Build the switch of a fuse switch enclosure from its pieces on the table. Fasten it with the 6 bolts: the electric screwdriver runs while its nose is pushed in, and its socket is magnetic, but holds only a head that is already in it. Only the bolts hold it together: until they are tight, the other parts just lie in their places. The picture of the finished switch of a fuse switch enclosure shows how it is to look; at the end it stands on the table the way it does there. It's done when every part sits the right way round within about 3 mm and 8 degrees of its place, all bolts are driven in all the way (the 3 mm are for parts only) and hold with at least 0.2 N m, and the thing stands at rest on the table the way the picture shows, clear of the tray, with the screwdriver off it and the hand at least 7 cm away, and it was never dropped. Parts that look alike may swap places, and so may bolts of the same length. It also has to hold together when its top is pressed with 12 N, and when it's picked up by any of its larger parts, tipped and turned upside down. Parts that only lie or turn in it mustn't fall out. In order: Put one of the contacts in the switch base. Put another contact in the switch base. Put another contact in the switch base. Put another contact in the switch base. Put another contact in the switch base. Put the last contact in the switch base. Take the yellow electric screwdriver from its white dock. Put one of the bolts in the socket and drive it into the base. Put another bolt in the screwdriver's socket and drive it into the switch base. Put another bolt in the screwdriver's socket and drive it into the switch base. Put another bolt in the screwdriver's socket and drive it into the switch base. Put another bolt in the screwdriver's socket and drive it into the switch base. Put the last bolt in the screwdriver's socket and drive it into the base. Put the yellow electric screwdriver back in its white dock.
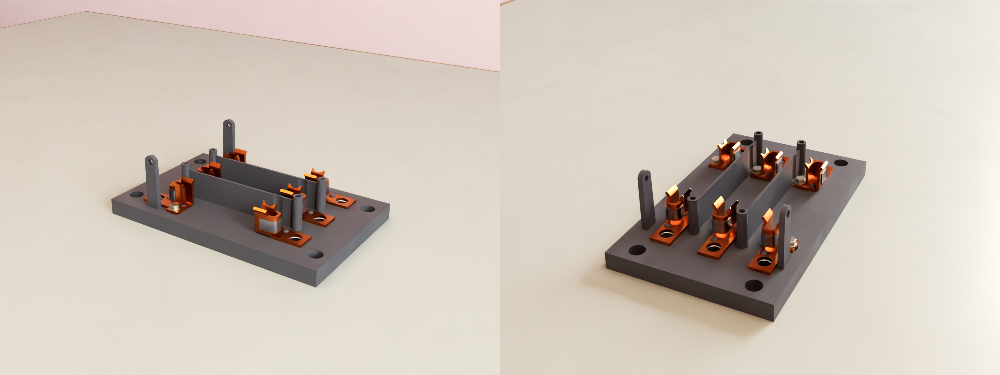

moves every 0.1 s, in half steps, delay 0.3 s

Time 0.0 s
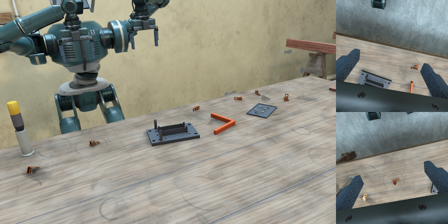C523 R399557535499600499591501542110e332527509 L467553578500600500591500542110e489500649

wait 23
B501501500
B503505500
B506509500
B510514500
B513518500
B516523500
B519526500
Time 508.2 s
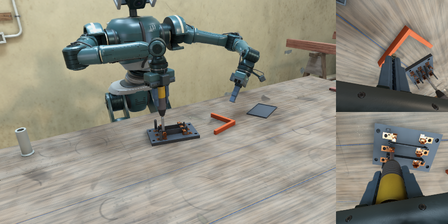C523 R487595489499600499582501558034e411545492 L562611527457586471458453422003e584561617

L435494473457550492500
L438494476454550492500
L440492480452548491500
L441492478453546490500
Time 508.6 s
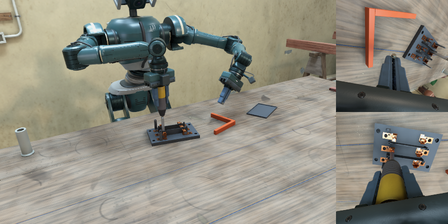C523 R487595489499600499582501558034e411545492 L548610522448578465432438461003e583565615

L440494476451544489500
L441494474450542488500
L440492476448542487500
L439490477446540486500
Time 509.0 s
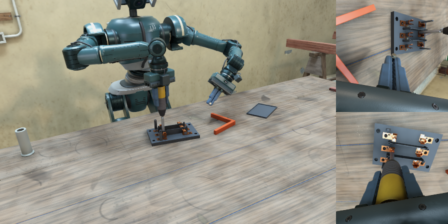C523 R487595489499600499582501558034e411545492 L535608517440569460422438510003e581570612

L438492476446538486500
L439492475446536486500
L440496476446532486500
L445504476454524488500
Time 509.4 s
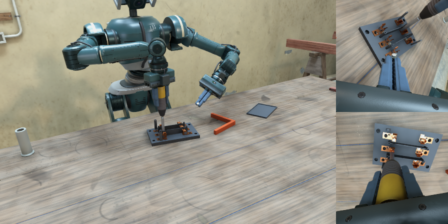C523 R487595489499600499582501558034e411545492 L522606512433558455427458555003e578577608

L448512475466518490500
L452522475482510495500
L455530474
L456536473
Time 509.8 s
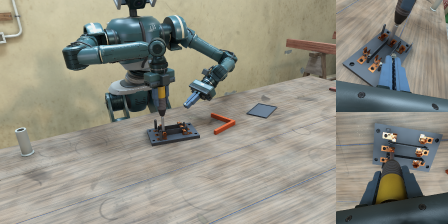C523 R487595489499600499582501558034e411545492 L509606507427548451440491580003e573584604

L458538472
L464536475
L471528482
L484514491
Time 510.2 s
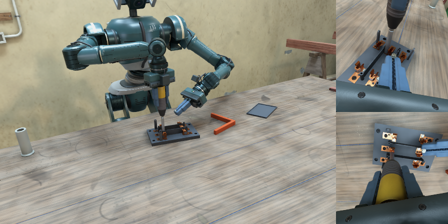C523 R487595489499600499582501558034e411545492 L498613501426545451444499583003e566591595

L496504495
hold
hold
hold
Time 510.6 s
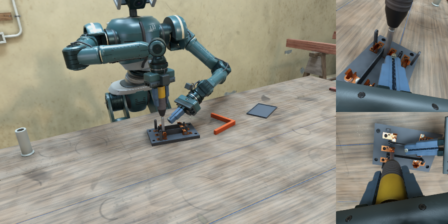C523 R487595489500600499582501558034e411545492 L493617498426545450444499583003e563593592

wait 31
L501506498
L504514497
L504518497
L502516497
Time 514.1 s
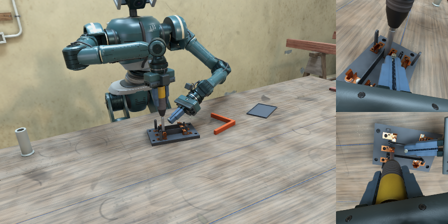C523 R487595489499600499582501558034e411545492 L493617497426545450444499583003e563593592

R498504499 L499510497
R497496501
R497490501
R498484499 L500504500
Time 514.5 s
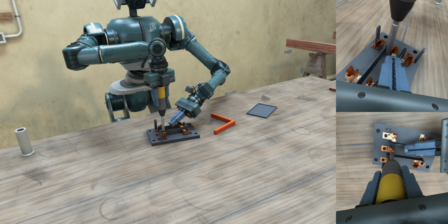C523 R487595489499600499582501558034e411545492 L494620497426545450444499583003e562594592

R499466497
R498444496
R505432498 L502492501
R515426502 L506472501
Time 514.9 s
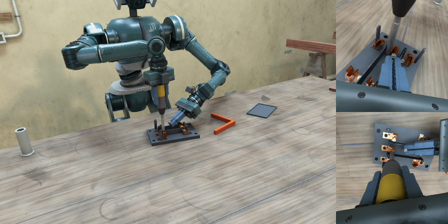C523 R486592488500600499582501558034e410544492 L494621497426545450444499583003e562594592

R538440519 L524460514
R561466542 L553464532
R580484554 L574480544496500507500
R584488554 L583496549488500516500
